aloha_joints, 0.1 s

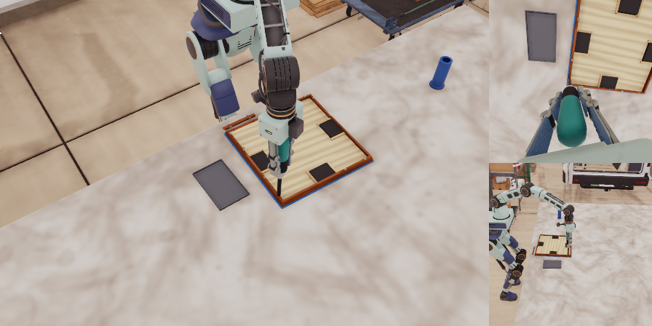R joints 30 58 4 52 -1 68 -46, 626 -306 156, 4 2 -100, -33 94 1, 35. Torso joints 344. Base. Camera 1214 -796 1099, -53 34 -78, 56 83 -1
[0.527, 1.006, 0.077, 0.914, -0.026, 1.195, -0.811, 0.25, 0.344, 0.000, 0.000, 0.000]

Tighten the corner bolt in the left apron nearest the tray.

[0.527, 1.012, 0.077, 0.920, -0.026, 1.183, -0.811, 0.00, 0.343, 0.000, 0.000, 0.000]
